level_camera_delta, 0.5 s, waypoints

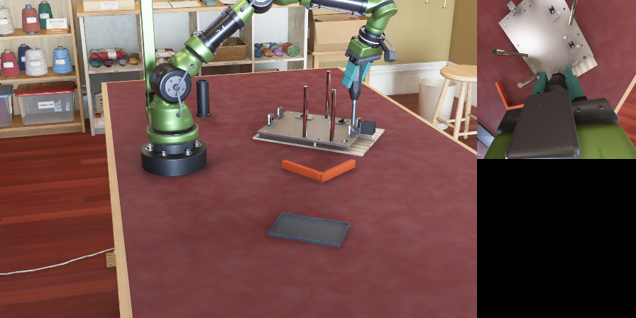R 306 440 1672, -25 93 29, 76 0 65, 37. Camera 617, 0 37 93, 100 1 0

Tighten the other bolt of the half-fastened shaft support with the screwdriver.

R500478499500500500484
